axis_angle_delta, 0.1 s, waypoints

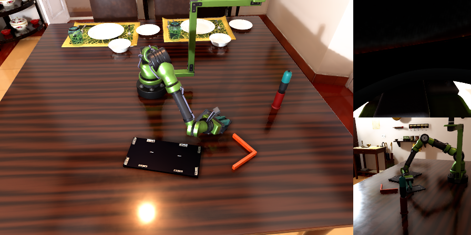R 300 338 23, -52 76 -38, -82 -57 0, 17. Camera 1111 41 865, -71 6 -70, 9 100 0

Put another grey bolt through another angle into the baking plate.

position: 0.0 0.0 -0.4; rotation: -0.07 -0.11 -0.99 0.6; gripper: 1.3
